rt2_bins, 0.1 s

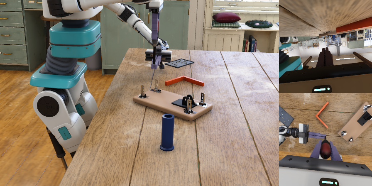R 394 60 236, 0 0 -100, -9 -100 0, 33. L 392 70 88, -9 -99 -9, 100 -9 0, 3. Base. Camera 485 -1640 619, -9 93 -36, 100 10 1

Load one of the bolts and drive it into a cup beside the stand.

0 128 128 129 128 128 128 255 128 128 128 128 128 128 244 128 128 128
